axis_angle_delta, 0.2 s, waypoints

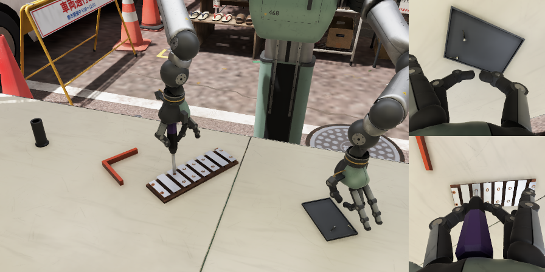R 605 -271 152, -8 -9 -99, -83 55 2, 21, tips 0 -21 144, 23 87 142, 0 17 144, -23 78 145. L 630 243 46, 6 -3 -100, -68 -73 -2, 6, tips 0 13 129, 23 -103 129, 0 -11 130, -23 -102 129. Base. Camera 1503 81 808, -80 -23 -56, -28 96 1

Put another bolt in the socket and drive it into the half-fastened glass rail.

right position: -0.2 -0.1 -0.5; rotation: 0.12 0.99 0.10 0.2; gripper: 0.6; thumb: 0.0 2.4 -1.1; index: 0.0 0.2 -0.2; middle: 0.0 -3.4 -1.9
left position: 0.0 0.0 0.0; gripper: 0.7; thumb: 0.0 0.0 0.0; index: 0.0 0.0 0.0; middle: 0.0 0.1 0.0; ring: 0.0 0.0 0.0
base: 0.0 0.0 0.0
